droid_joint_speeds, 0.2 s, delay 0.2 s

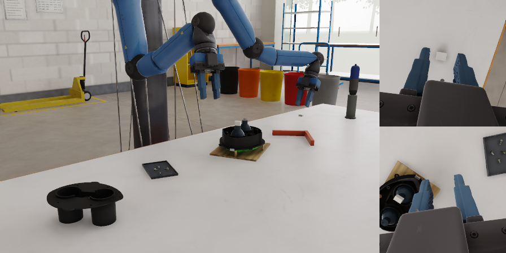R joints -14 2 122 -17 -105 27, 484 -179 206, 35 -19 -92, -35 -93 6, 32. L joints 61 25 61 17 -109 -142, 332 551 60, 6 -47 -88, -99 -12 0, 36. Torso joints 725. Base. Camera 1272 -910 389, -75 62 -25, 64 77 -1

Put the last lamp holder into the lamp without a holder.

[-0.01, 0.00, 0.00, 0.00, 0.00, 0.00, 0.66, 0.02, 0.11, -0.26, -0.01, 0.11, -0.07, 0.62, 0.000, 0.000, 0.000, 0.00]
